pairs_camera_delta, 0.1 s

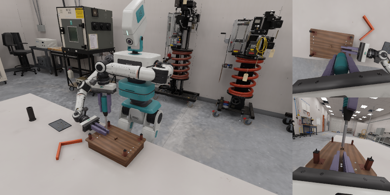R -253 219 996, 85 34 -40, -50 33 -80, 14. L -239 74 929, -4 92 39, -97 -13 20, 37. Base. Camera 687, 4 -92 -40

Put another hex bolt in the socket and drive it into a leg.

R: position x=-2 y=+10 z=+7 rotation rx=+1.2 ry=-0.5 rz=+1.4 | L: position x=+0 y=+0 z=-1 grip=-37 | base forward=+0 left=+0 turn_left=+0.0
